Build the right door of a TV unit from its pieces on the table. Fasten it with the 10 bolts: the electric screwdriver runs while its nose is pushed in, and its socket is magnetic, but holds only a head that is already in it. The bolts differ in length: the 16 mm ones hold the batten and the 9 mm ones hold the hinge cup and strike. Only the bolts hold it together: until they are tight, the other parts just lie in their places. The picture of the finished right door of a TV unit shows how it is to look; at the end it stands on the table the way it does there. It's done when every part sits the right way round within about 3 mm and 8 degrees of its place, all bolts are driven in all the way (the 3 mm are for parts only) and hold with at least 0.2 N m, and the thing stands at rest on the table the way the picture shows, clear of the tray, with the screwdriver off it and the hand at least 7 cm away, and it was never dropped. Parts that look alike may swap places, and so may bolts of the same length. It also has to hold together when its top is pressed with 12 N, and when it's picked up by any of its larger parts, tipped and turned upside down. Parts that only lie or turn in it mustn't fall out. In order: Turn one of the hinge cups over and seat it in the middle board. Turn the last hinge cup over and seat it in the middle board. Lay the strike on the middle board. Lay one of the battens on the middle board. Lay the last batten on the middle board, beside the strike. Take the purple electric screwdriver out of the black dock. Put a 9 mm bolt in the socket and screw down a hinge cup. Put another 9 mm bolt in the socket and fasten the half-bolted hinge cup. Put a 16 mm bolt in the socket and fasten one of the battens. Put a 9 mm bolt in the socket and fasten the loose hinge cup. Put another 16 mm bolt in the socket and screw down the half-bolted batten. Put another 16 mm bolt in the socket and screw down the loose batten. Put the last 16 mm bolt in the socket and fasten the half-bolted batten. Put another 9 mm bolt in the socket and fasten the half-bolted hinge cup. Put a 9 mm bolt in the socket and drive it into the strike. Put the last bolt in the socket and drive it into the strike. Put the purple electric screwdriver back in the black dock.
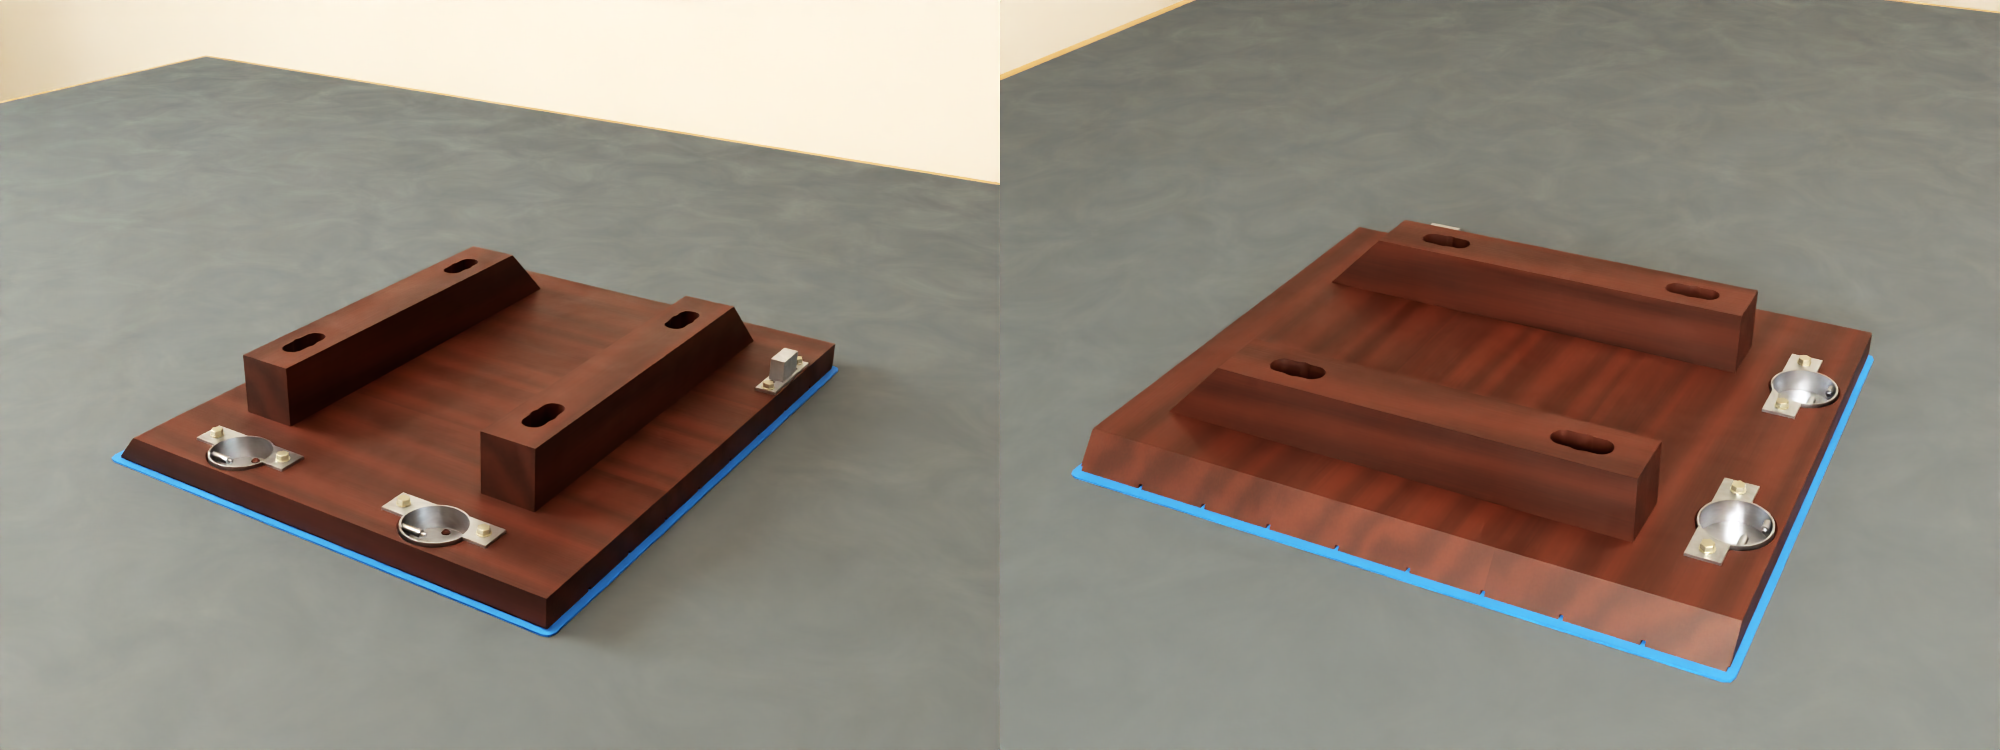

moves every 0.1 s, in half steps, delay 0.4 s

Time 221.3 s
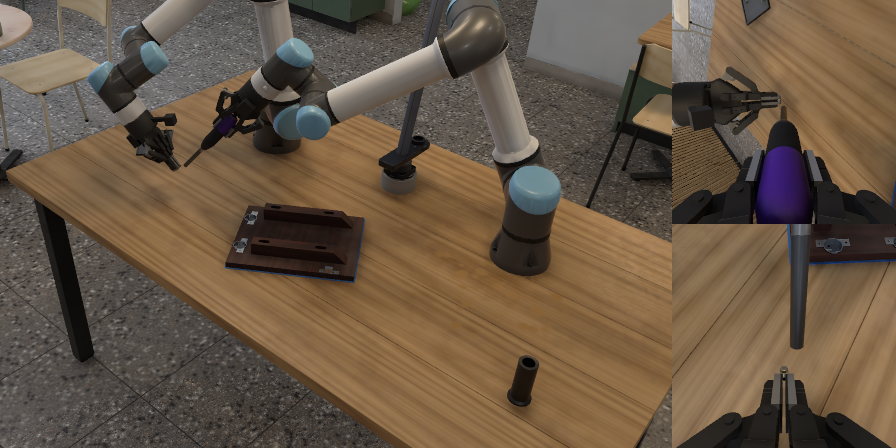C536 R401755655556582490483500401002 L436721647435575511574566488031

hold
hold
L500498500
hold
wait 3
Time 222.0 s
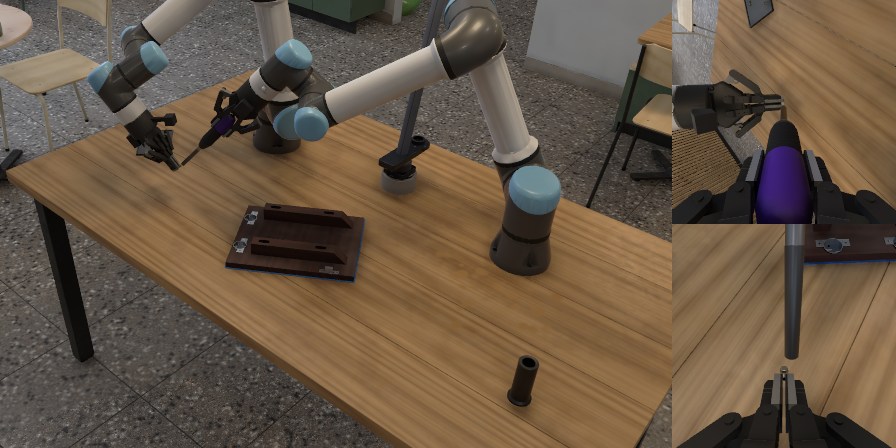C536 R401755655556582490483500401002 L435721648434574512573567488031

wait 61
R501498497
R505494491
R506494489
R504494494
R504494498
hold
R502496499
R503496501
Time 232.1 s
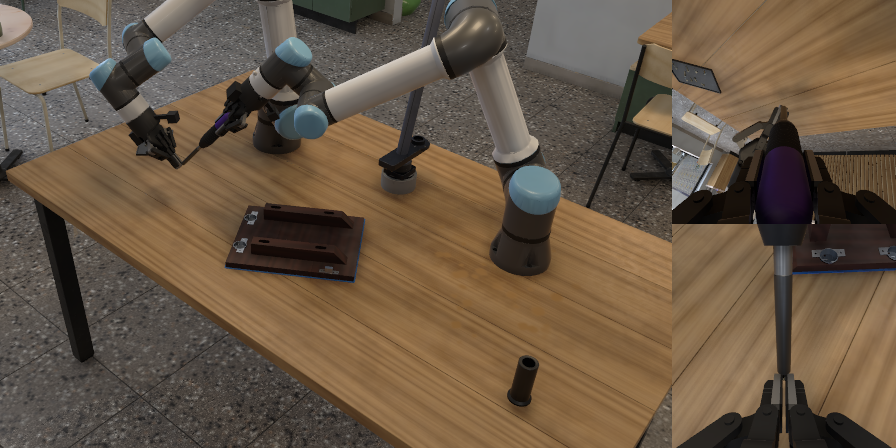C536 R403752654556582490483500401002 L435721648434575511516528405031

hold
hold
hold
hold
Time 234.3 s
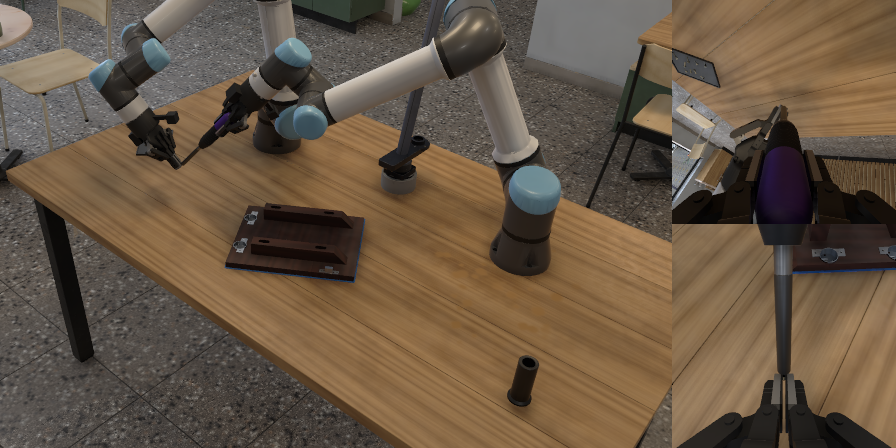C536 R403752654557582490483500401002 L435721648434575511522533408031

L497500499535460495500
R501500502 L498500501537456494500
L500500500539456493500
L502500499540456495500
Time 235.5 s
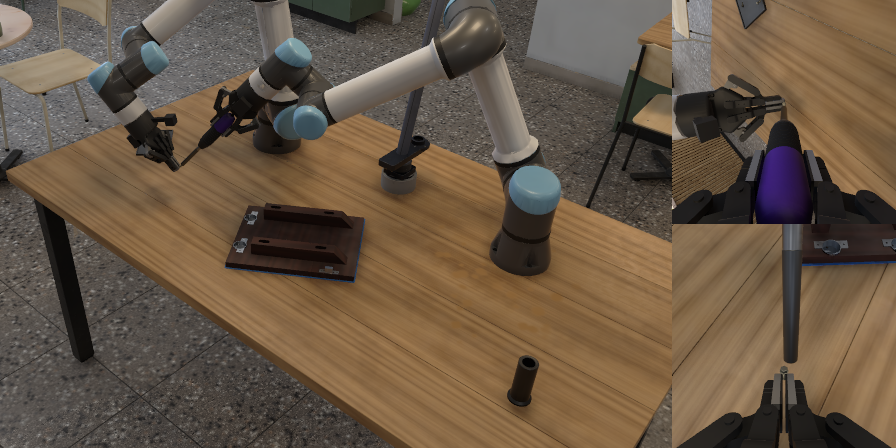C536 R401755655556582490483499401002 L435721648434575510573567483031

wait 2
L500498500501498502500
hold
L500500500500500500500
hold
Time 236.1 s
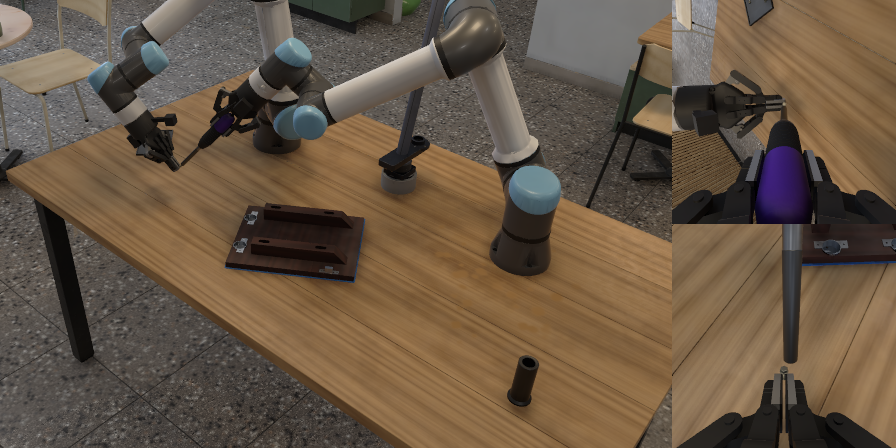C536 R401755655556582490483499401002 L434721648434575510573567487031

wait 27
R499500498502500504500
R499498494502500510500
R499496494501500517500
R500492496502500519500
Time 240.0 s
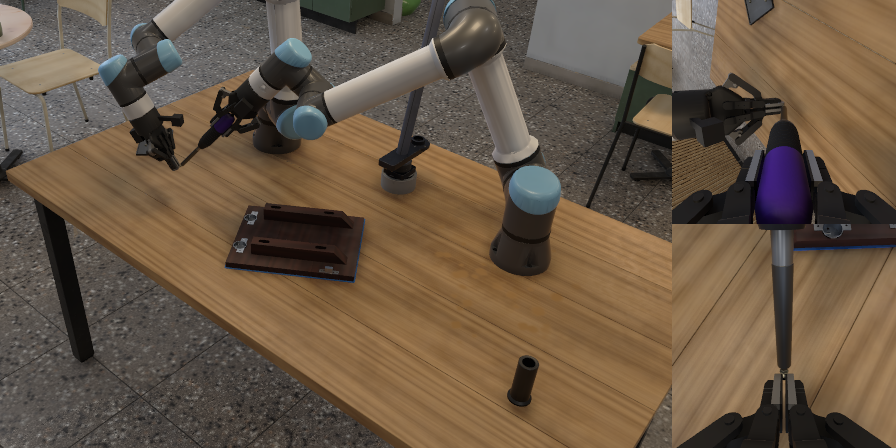C536 R402753653545589492483499401002 L434721648434575510574567488031

R504498500
R502496499
hold
R502498499
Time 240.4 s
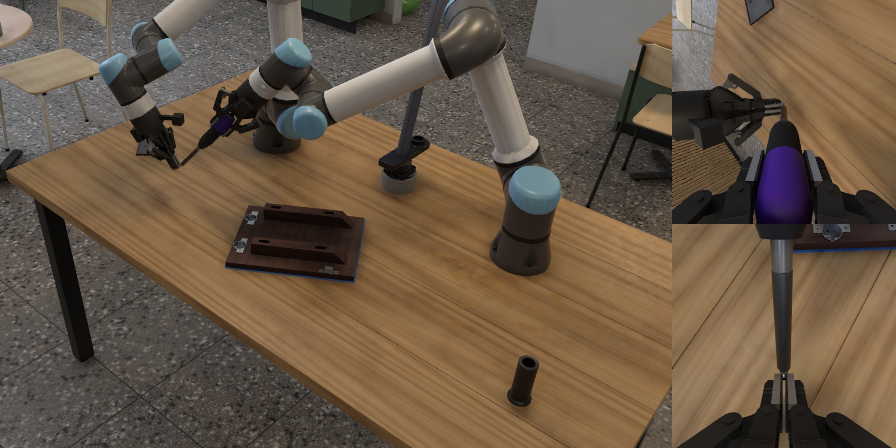C536 R402752653545589492483499401002 L434721648434575510573567488031

hold
hold
hold
hold
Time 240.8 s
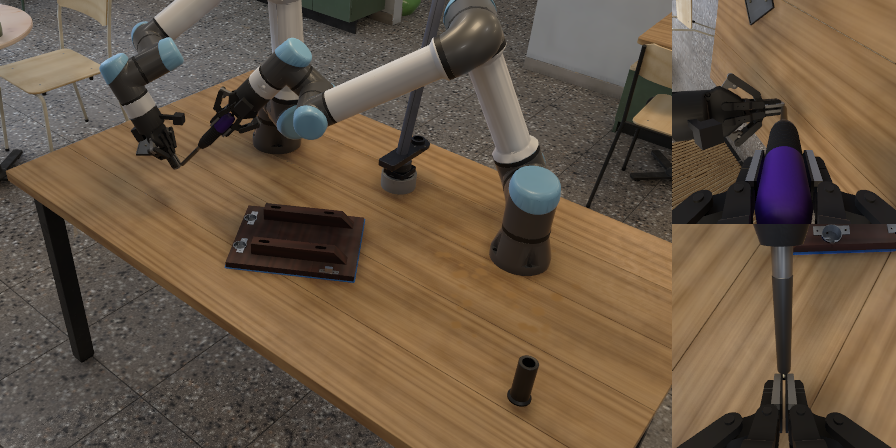C536 R403752653545589492483499401002 L434721648434574510573567488031

hold
hold
hold
hold
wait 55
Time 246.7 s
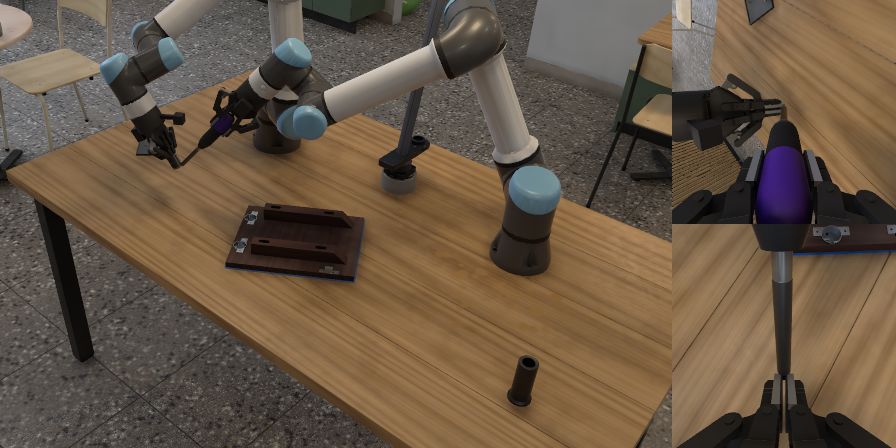C536 R403752653545589492483499401002 L434721648434575510574567488031

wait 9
R500502500500500500514
R500502500500500500507
R500500500
hold
hold
hold
hold
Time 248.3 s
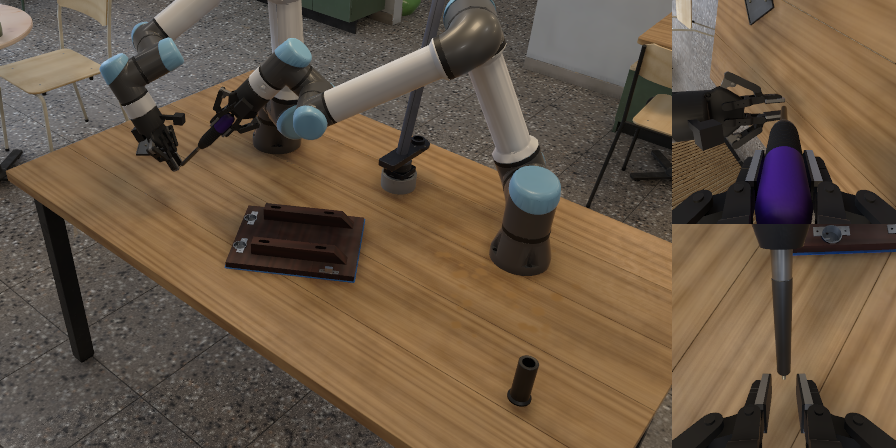C536 R403752653545589492483499401021 L434721648434575510574567488031

R496504502
R492508502 L503498501
R485506507500502500500 L504496500
R478502514503506501500 L508492498500500500500
R470502531504516505500 L516486492500500496500
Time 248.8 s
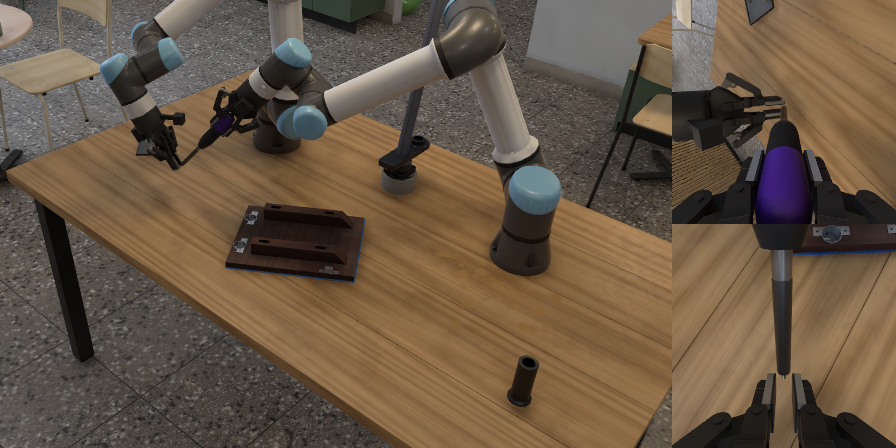C536 R403752653545589492483499401013 L434721648434575510573567488031

R464504547508526507500 L525482487499500487500
R459510565511534510500 L534480478495500476500
R454516578513542514500 L540484468494500463500
R453518585514546516500 L545486459492500453500
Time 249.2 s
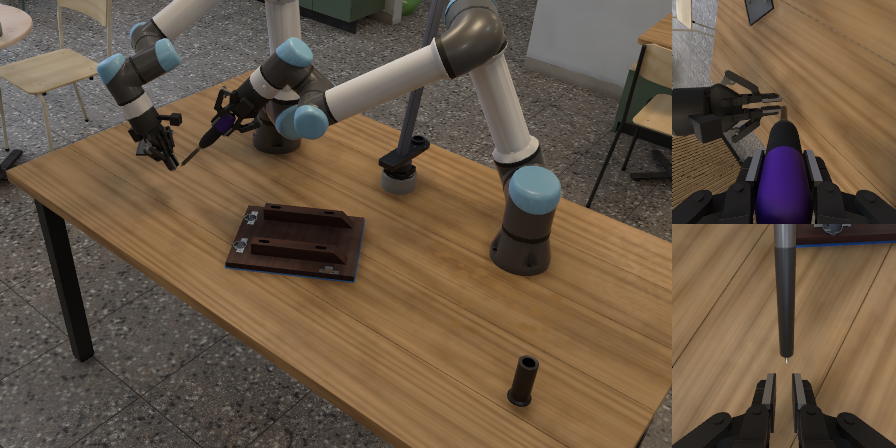C536 R400753655545589492481500402013 L435721648434575510574567488031

R454520587516548515503 L549492453491500447500
R459524587516548515500 L550494455491500447500
R457528593516548515500 L548496456492500449500
R454528592516548515496 L537504461492500458500
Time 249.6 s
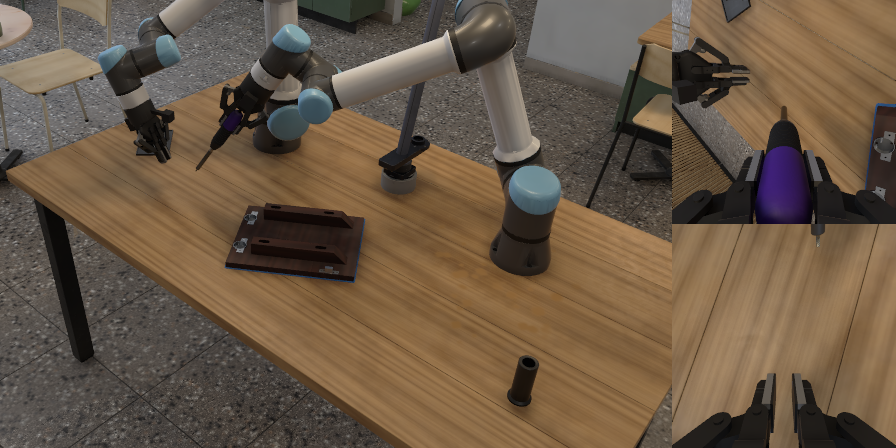C536 R391755668536593488457505410013 L442718643448585508584553486031

R456526586516548515495 L523518474495498469500
R457522588518548516500 L514532487495500480500
R457518588518546516500 L506540495498500490500
R459516583516544515500 L502532499
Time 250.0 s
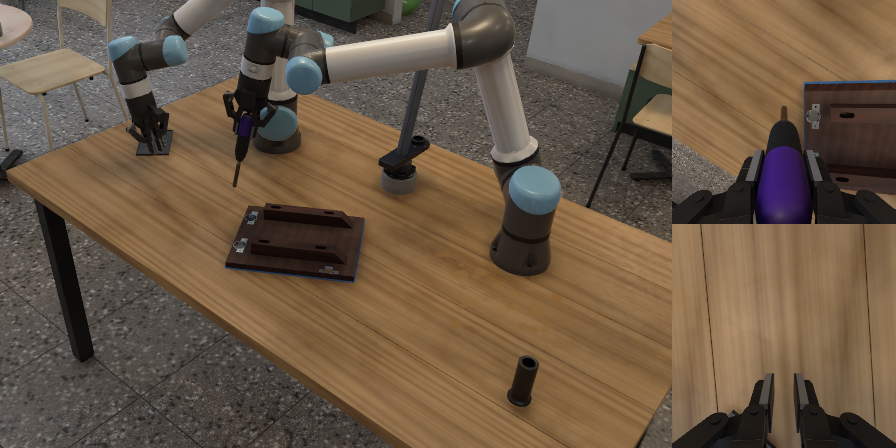C536 R382760688521597487427507432016 L453716633484599501597516483031

R463516574512540512500 L500520500
R471514557511530510500
R480510538508518507500 L500502500
R490504518504510505500
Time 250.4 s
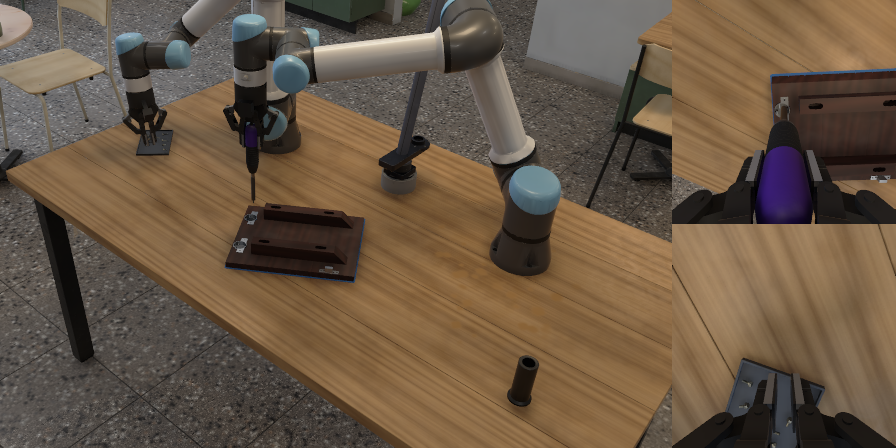C536 R373765707508599493408505462011 L456722630500600498599500483031

hold
hold
hold
hold
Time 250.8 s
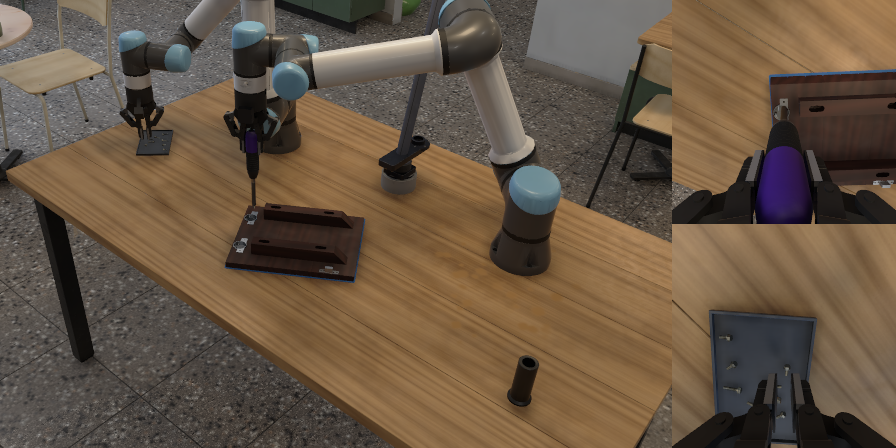C536 R366768719500600499401500485011 L456725630500600498599500483031

hold
hold
hold
hold
hold
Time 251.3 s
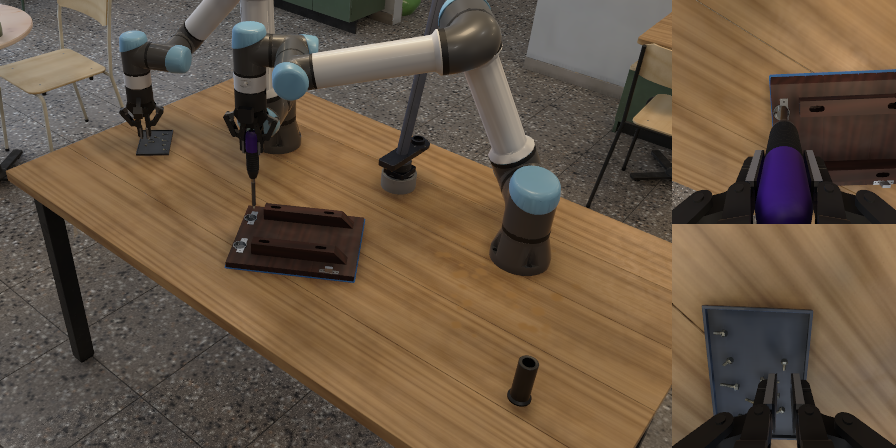C536 R366768720499600500401500486011 L456725630500600498599500483031

hold
hold
hold
hold
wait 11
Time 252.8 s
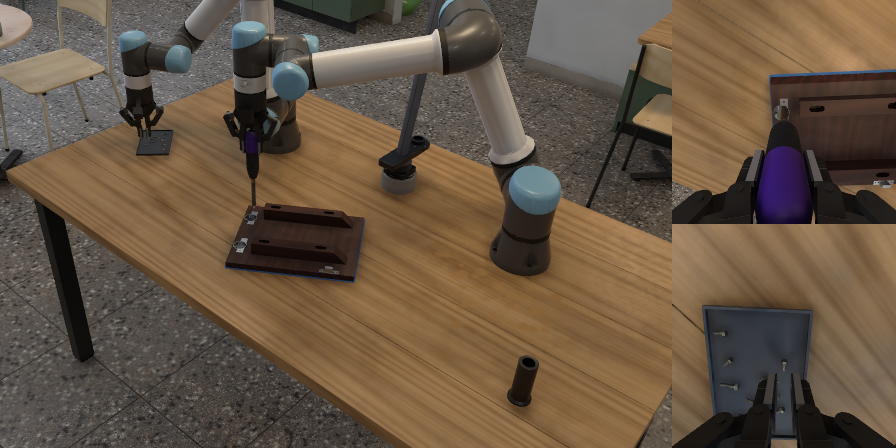C536 R366768720499600500401499486011 L456725630500600498599500483031

L500500500
L500506504
L501510506
L500512504
L499512503
L501510502
L501508502
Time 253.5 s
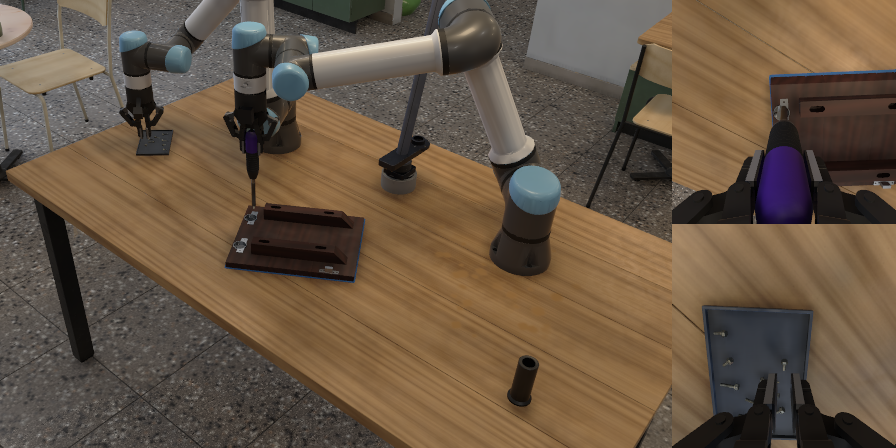C536 R366768720499600500401499486011 L456726630500600498599500483031

L500506500
L500506500
L500504500
L500504500
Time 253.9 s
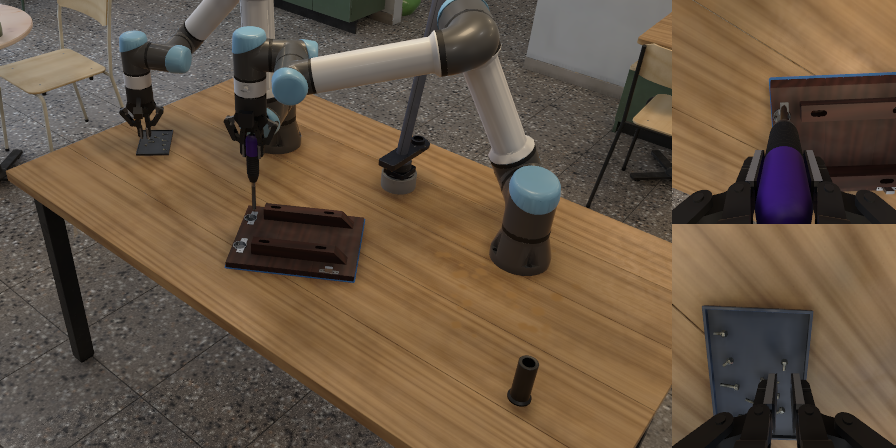C536 R366768720499600500401500486011 L456729631500600498599500483031

hold
L500500500
L500502500
L500504500
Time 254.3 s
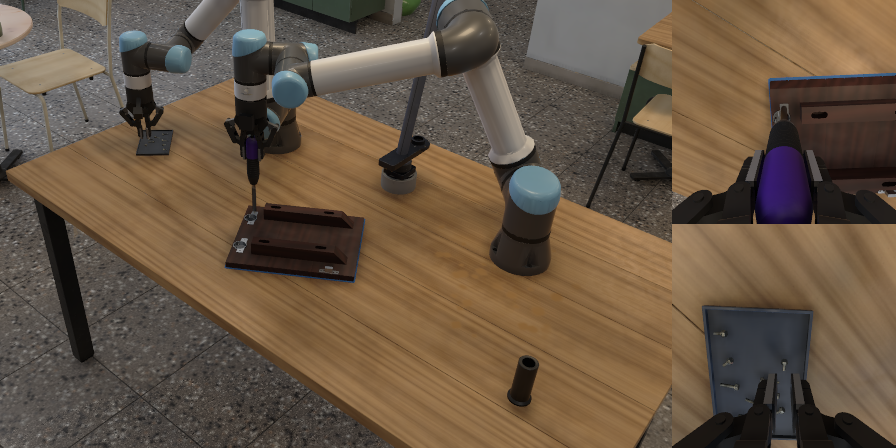C536 R366768720499600500401499486011 L456731631500600498599500483031

hold
hold
hold
hold
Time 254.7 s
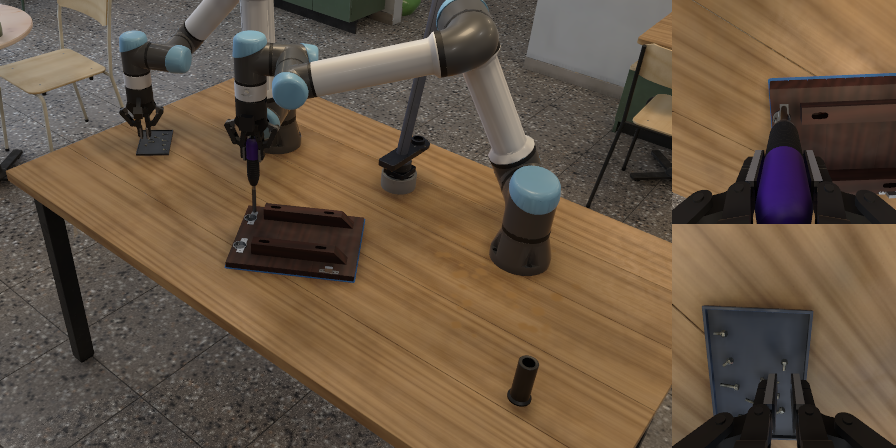C536 R366768720499600500401499486011 L456731631500600498599500483031

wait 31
L500506500
L500508500
L500510500
hold
L500510500
hold
L499510498
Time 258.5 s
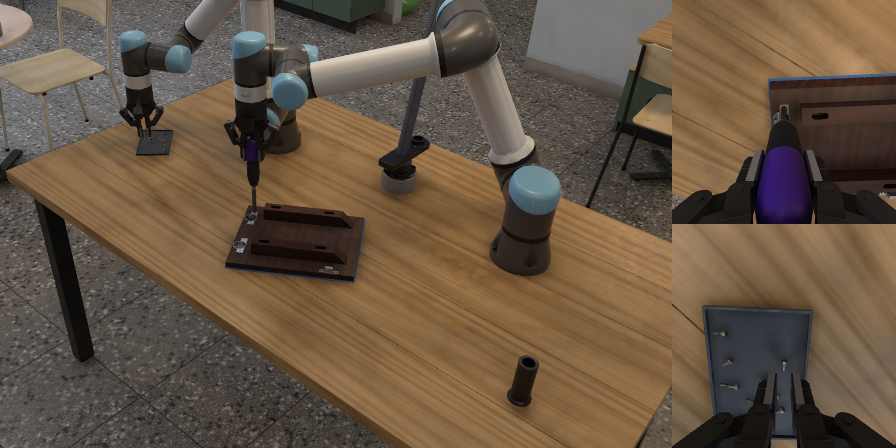C536 R366768720499600500401499486011 L456732631500600498599500483031

L500510500
L500512500
hold
hold
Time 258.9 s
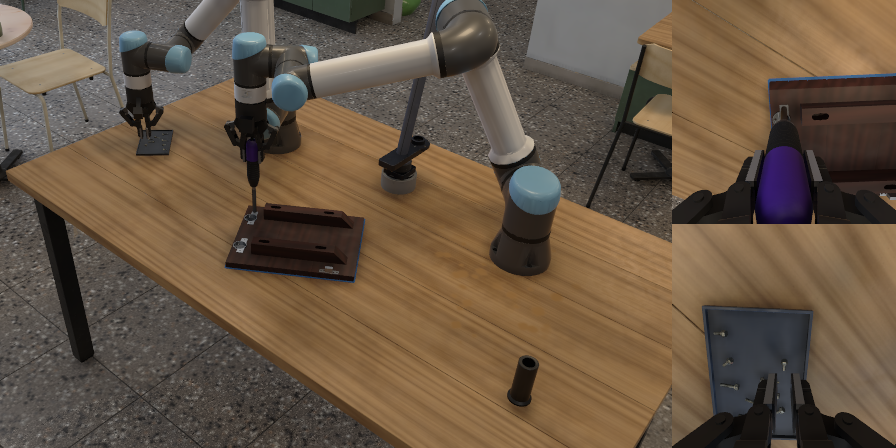C536 R366768720499600500401499486011 L456732631500600498599500483031

L502512499
hold
hold
hold
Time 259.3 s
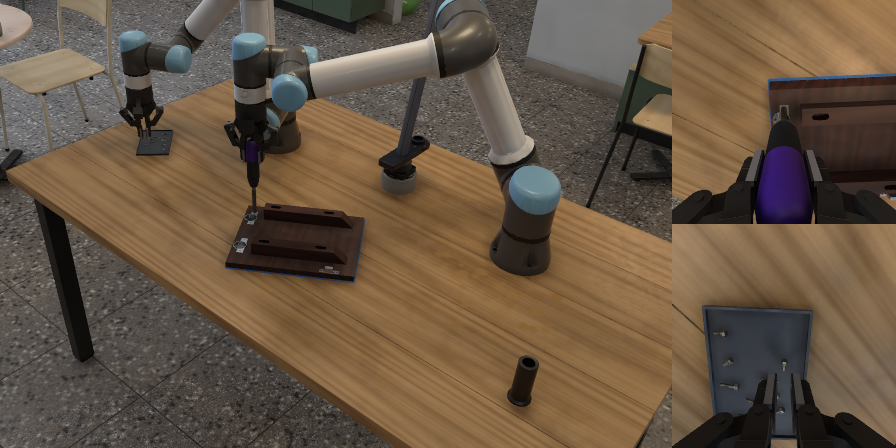C536 R366768720499600500401499486011 L456733631500600498599500483031

L500510500
hold
L500512500
R500502500
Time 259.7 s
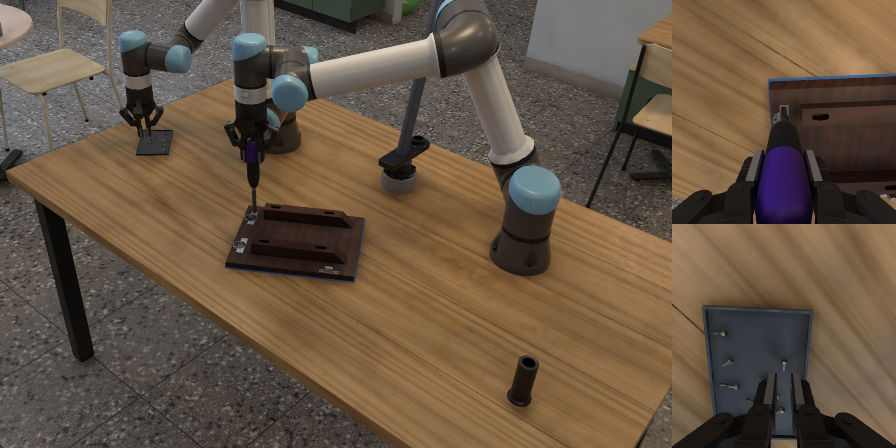C536 R366768720499600500401499486011 L456733631500600498599500483031

R499508498500498500500
R500514496
R502518490500498500500 L500512500
R504518489500498500500
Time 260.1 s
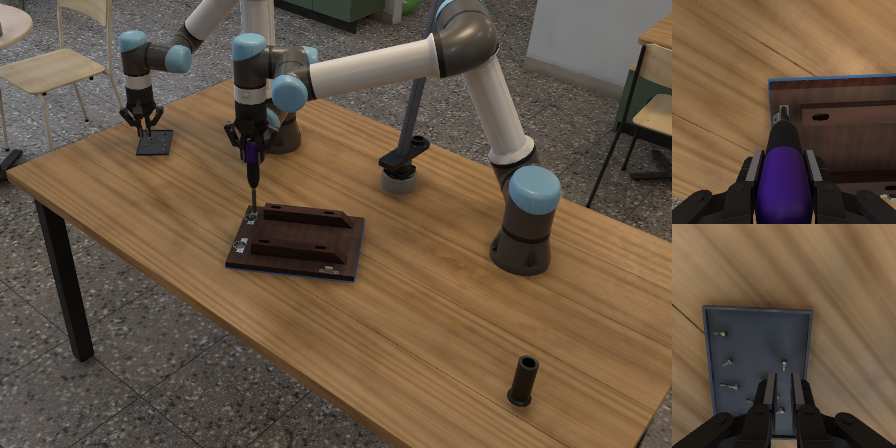C536 R366768720499600500401499486011 L456733631500600498599500483031

R503518492500498500500
R500514496 L502512499
R499510498
R499508498 L500512500
